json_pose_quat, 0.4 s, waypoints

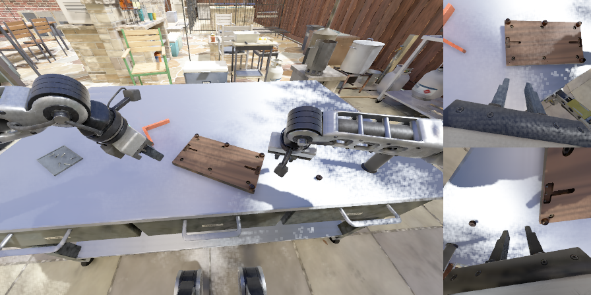R 435 -223 83, 37 -22 -90, 37 93 -7, 33. L 406 171 152, 32 -27 -91, -64 -77 0, 33. Base. Head -2 45. Camera 121 -3 449, 71 -3 -71, -4 -100 0
{"right": {"position": [0.435, -0.223, 0.083], "rotation": [0.208, 0.179, 0.959, -0.073], "gripper": 0.033}, "left": {"position": [0.406, 0.171, 0.152], "rotation": [0.074, 0.917, -0.334, 0.203], "gripper": 0.033}, "base": [0.000, 0.000, 0.000], "head": [-0.042, 0.784]}

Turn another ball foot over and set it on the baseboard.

{"right": {"position": [0.515, -0.341, 0.055], "rotation": [0.311, 0.353, 0.873, -0.132]}, "left": {"position": [0.406, 0.172, 0.152]}}
